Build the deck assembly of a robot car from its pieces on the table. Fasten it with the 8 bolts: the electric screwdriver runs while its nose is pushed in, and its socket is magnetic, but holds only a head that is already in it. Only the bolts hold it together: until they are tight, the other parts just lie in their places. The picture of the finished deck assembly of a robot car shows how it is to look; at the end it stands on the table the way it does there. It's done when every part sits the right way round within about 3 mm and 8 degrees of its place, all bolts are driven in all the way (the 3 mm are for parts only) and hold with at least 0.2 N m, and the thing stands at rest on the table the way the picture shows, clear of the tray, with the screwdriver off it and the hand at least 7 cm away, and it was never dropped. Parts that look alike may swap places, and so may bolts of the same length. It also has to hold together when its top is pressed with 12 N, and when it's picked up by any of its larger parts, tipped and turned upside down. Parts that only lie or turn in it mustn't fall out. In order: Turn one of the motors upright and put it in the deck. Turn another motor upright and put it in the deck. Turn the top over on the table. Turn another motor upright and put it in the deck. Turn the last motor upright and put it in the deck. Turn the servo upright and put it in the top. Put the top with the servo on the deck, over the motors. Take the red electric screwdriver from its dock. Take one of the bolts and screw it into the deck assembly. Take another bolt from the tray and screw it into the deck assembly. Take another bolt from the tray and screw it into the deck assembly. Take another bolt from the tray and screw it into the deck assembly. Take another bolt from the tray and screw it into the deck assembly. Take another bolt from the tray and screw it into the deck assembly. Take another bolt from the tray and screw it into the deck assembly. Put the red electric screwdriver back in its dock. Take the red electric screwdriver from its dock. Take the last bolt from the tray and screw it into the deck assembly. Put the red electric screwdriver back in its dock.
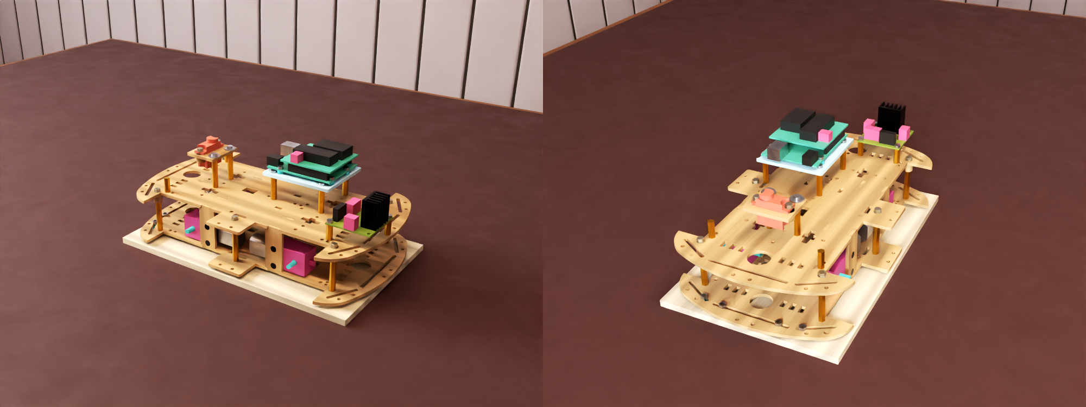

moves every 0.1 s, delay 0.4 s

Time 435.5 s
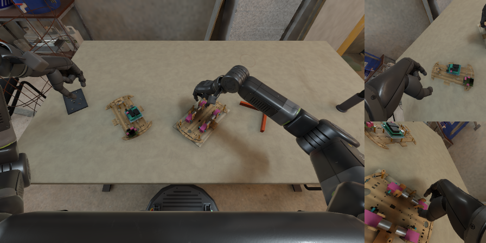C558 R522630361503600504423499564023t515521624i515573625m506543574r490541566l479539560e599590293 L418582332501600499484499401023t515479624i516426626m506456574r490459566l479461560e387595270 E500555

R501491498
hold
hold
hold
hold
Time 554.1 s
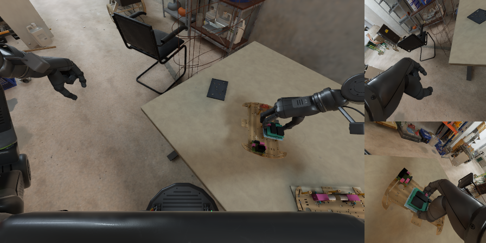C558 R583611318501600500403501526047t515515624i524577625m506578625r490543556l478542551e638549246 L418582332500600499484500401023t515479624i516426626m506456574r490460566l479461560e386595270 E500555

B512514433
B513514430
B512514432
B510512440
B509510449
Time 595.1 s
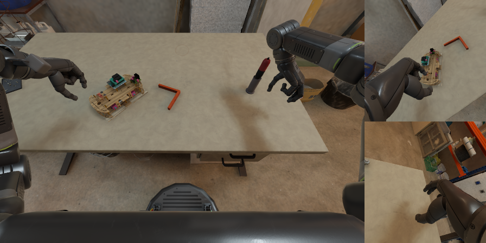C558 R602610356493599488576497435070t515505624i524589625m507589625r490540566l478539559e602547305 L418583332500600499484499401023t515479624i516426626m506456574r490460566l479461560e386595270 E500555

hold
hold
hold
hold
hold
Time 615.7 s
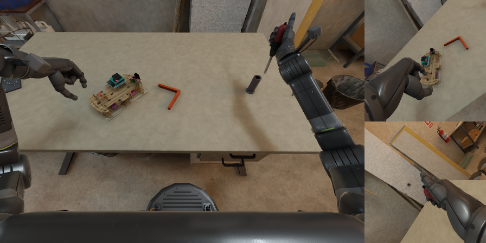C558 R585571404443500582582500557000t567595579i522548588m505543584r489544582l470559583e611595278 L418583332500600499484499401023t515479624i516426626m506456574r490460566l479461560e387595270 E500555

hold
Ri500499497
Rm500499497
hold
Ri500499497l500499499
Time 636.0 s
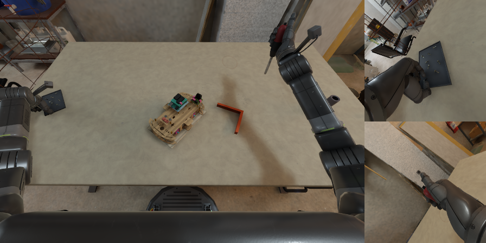C558 R585571404443500582582500557000t566596579i521543585m505539580r489539578l470556581e611595278 L333647358501600500578500437004t518467606i518439608m506456574r490460566l479461559e387594273 E500555

Lt500502502
hold
Lt500500502i500502500
Lt500499500i500502499
L500502498t501496499i501504498m500500498r500500498l500500499
L500501498t501494497i501506497m500500497r500500497l501500497
Lt501497499i501503499m500500497
Lt500497499i500503499m500500497r500500497l501499497
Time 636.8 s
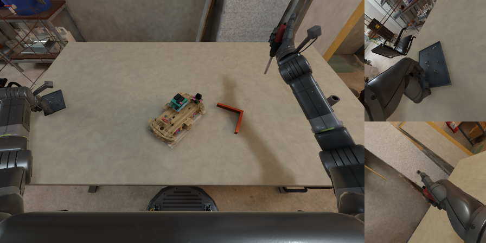C558 R585571404443500582582500557000t566596579i521543585m505539580r489539578l470556581e610595278 L333647359501600500578499437004t517466606i518440608m506456574r490460566l479461559e387594273 E500555

Lt500498500i500502500m500500497r500500497
Lt500498500i500502500m500500497l500500498
L500499499t500497500i500503500m500500497r499500497l500500498
Lm500500497l500500498
L500500499t500498500m500500497r500499497l500500498
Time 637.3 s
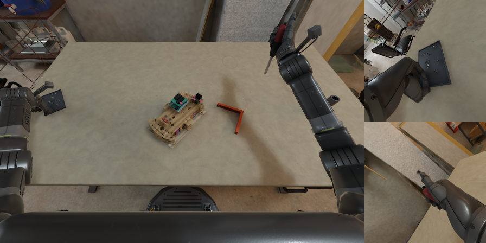C558 R585571404443500582582500557000t566596579i521543585m505539580r489539578l469556581e611595278 L333648358501600500578499437000t518461604i519445605m507456570r491460562l479460556e388594273 E500555

L500501499t500499500i500501500l500499498
Lr500498499l500499500
Lt500500501i500500501m500500502r500499501l500500501
Lm500500503r500500503l500501503
L501501499t500497499i500502499l500501502
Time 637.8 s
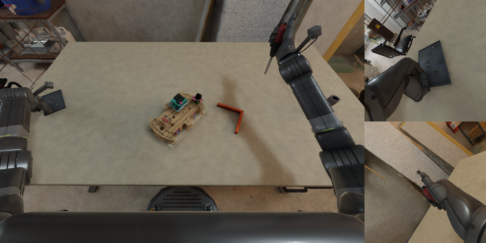C558 R585571404443500582582500557000t566596579i521543585m505539580r489539578l470556581e611595278 L333648358501600500578500437000t518460605i519446606m507456565r490459558l479460552e388594273 E500555

Lt500495498i501504498m500499499r499500500l500500499
Lm500499498r499499498
Lm500500497r500499497
Lm500500498l500499498
Lr500499498
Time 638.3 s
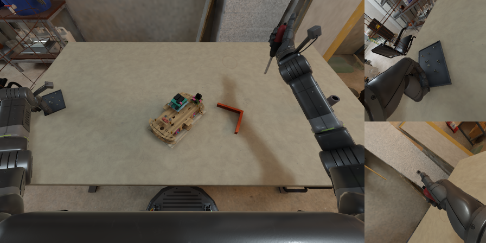C558 R585571404443500582582500557000t566596579i521543585m505539580r489539578l470556581e611595278 L333647358501600500578500437000t518460605i519446607m507456567r490459560l478460554e388594273 E500555

Lm500499499
Le506505504
Lt500496498
L501500499t500497499i500503499
Lt500498499i500502499m500501501
L500499499r500501501l501500501
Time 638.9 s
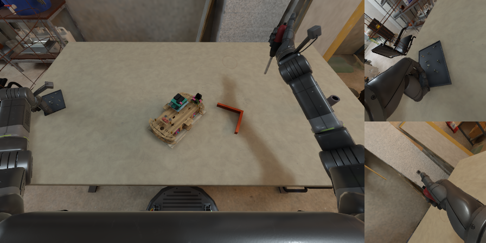C558 R585571404443500582582500557000t566596579i521543585m505539580r489539578l470556581e611595278 L333647358501600500578500437000t518459605i520446607m507455563r490457556l478459551e388594273 E500555

Lt500499499i500501499m500501502r500501502l501500502
L500498499i500501500m500500503r500501503l501501502
Ll500501502
L500496499t500499500m500500502r500500502l500501502
L500494499m500500502
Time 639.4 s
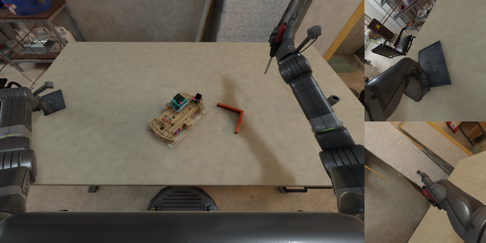C558 R585571404443500582582500557000t566596579i521543585m505539580r489539578l470556581e611595278 L333647358501600500578500437000t518460605i519446607m507456564r490458557l478459551e389595274 E500555

L500492499
L500492499r500501501l501500501
L500494499m500500501
hold
hold
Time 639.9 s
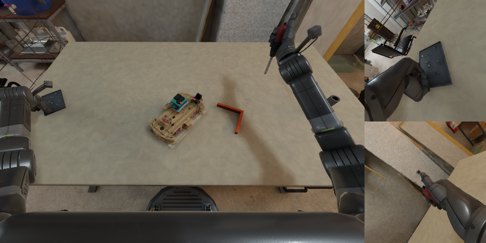C558 R585571404443500582582500557000t566596579i521543585m505539580r489539578l469556581e611595278 L333646358501600500578499437000t518460606i519446607m507456567r490458560l478460554e389595273 E500555

hold
Lr500500501
Lm500500501
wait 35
L501496499
L503487499
L504475498
L504464499
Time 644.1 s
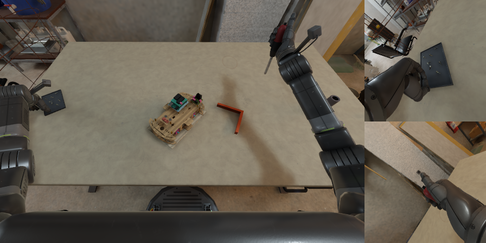C558 R585571404443500582582500557000t566596579i521543585m505539580r489539578l470556581e611595278 L333645358501600500578499437000t518460606i519446607m507456569r490459562l479460555e388595273 E500555

L506457500
L512451501
L519450502
L531457502499504500500
L542469503499507501500
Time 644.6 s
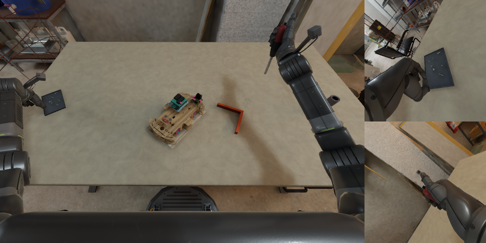C558 R585571404443500582582500557000t566596579i521543585m505539580r489539578l470556581e611595278 L334634358501600500578500437000t518460606i519446607m507456569r490459562l479460555e387594272 E500555

L549482504498509501500
L552491504498510501500
L555497504498510500500
L556499504499510500500
L556500505499509501500
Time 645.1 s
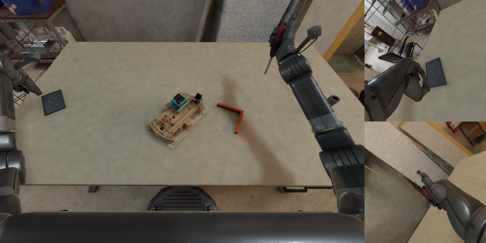C558 R585571404443500582582500557000t566596579i521543585m505539580r489539578l470556581e611595278 L348614360499600500574500433000t518460606i519446607m507456569r490459562l479460555e385592272 E500555

L556499506499509501500
L555499505499509501500e512506509
L555499504499510501500
L555500503498510501500
L556501504498509500500
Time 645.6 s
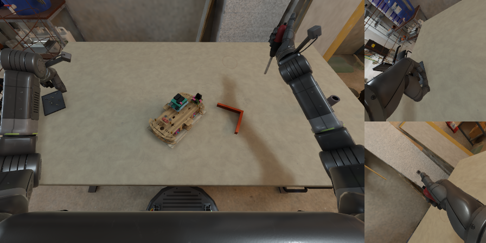C558 R585571404443500582582500557000t566596579i521543585m505539580r489539578l470556581e611595278 L375613362497600497562500422000t518460606i519446607m507456569r490459562l479460555e391598273 E500555

L556501505499509500500
L554501505499509501500
L553500503499509501500
L553498503499509501500
L553498504499509501500
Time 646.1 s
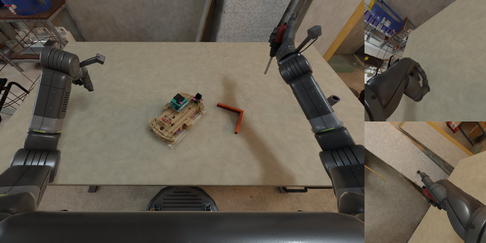C558 R585571404443500582582500557000t566596579i521543585m505539580r489539578l470556581e611595278 L404614365495600496548499412000t518460606i519446607m507456569r490459562l479460555e398601278 E500555

L552499504499509501500
L553499504499510501500
L554499504499510500500
L552499504499509501500
L553500504499509501500
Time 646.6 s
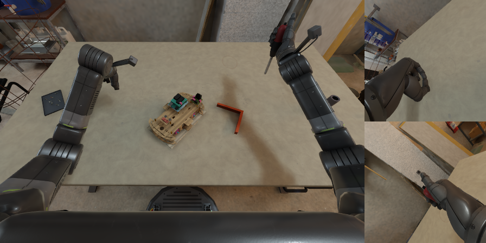C558 R585571404443500582582500557000t566596579i521543585m505539580r489539578l469556581e610595278 L431614368491600495534498406000t518460606i519446607m507456569r490459562l479460555e410604286 E500555

L555499503499509501500e529494516
L555498502499509501500e523488517
L555498502499509501500e517480521
L554497503499509500500e514474523
L552498504499509500500e519476521
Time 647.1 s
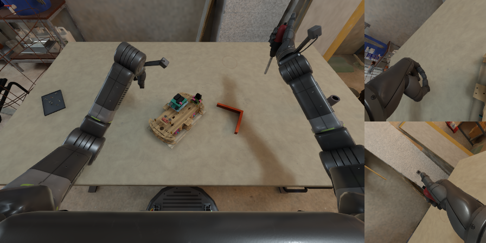C558 R585571404443500582582500557000t566596579i521543585m505539580r489539578l469556581e610595278 L458614370488599495518497402000t518460606i519446607m507456569r490459562l479460555e424603293 E500555

L551500504499510500500
L549507504499510501500
L545514504499510501500
L532524502499510501500
L517531500500508500500
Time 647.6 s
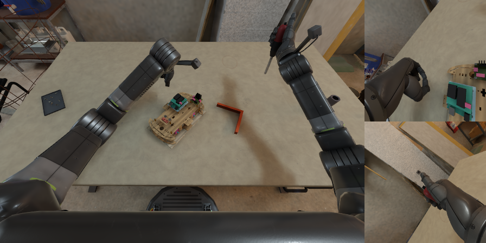C558 R584571404443500582582500557000t566596579i521543585m505539580r489539578l469556581e610595278 L486613372485599494502495400000t518460606i519446607m507456569r490459562l479460555e434594304 E500555

L505529500500506500500
L500520500500504500500
L499509499
hold
L499499499
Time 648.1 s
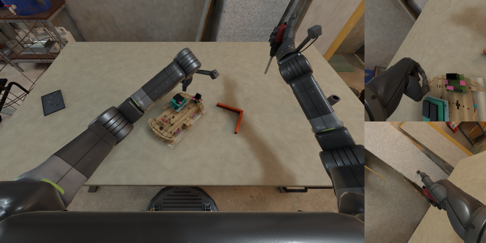C558 R584571404443500582582500557000t566596579i521543585m505539580r489539578l470556581e610595278 L502624374482598495486492401000t518460606i519446607m507456569r490459562l479460555e447593305 E500555

hold
hold
hold
hold
hold
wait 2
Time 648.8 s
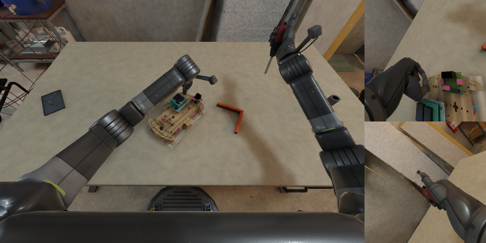C558 R584571404443500582582500557000t566596579i521543585m505539580r489539578l470556581e610595278 L503628374482598495483492402000t518460606i519446607m507456569r490459562l479460555e447595304 E500555

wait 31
L499499499
L498504499
L498509499
L498511499
L499509498
L499505498
hold
hold
hold
hold
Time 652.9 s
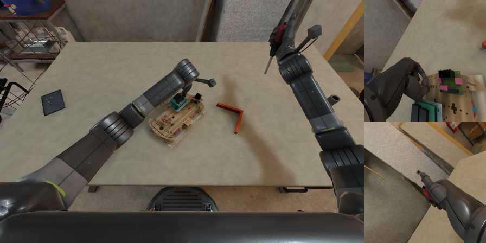C558 R584571404443500582582500557000t566596579i521543585m505539580r489539578l470556581e610595278 L502632374482598495483492402000t518460606i519446607m507456569r490459562l479460555e447596303 E500555

hold
hold
L499500499
L499501499
L499501499
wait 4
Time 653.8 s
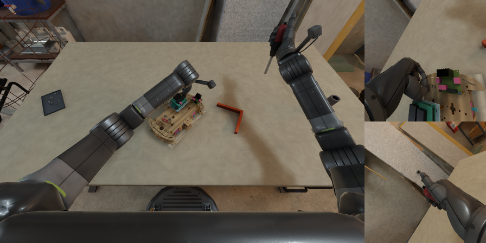C558 R584571404443500582582500557000t566596579i521543585m505539580r489539578l470556581e610595278 L502634374482598495483492402000t518460606i519447607m507456569r490459562l479460555e447597302 E500555

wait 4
Lt500499500
Lt500501500i500499500
Lt500502500i500498500
hold
hold
Li500499500
hold
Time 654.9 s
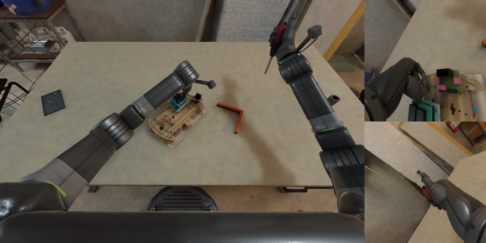C558 R584571404443500582582500557000t566596579i521543585m505539580r489539578l470556581e610595278 L502634374482598495483492402000t518460606i519446607m507456569r490459562l479460555e447597302 E500555

hold
hold
hold
L501498501
L502499502
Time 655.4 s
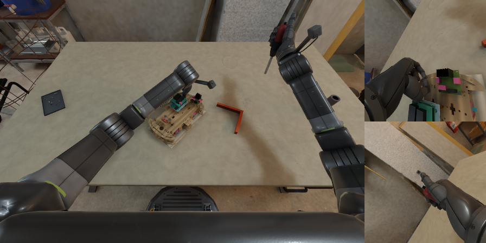C558 R584571404443500582582500557000t566596579i521543585m505539580r489539578l469556581e610595278 L502634374482598495483492402000t518461606i519445607m507456569r490459562l479460555e447597302 E500555

L502499503i500499500m500500501r500500501l500500501
L501499502t500501501m500500503r500500502l500500502
Lm500501503l500501502
Li499499501m499500503r500500502l500501502
L499499497t500501500r500500502l500500502
